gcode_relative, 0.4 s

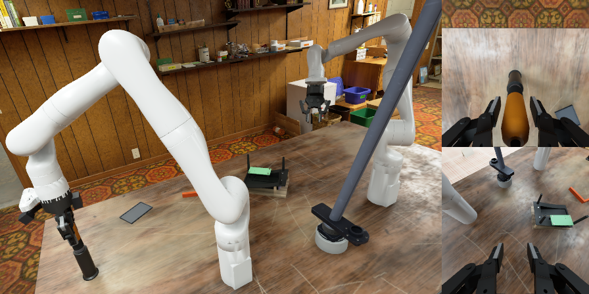R 388 -283 261, -44 44 -78, 71 71 0, 40. L 301 732 178, 1 1 -100, 100 0 1, 49. Camera -446 567 708, 82 -37 -44, -45 -89 -9

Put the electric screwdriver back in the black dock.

T2 G91 G1 X0.1 Y0.0 Z5.2 A-0.2 B0.2 C0.0 S52.3
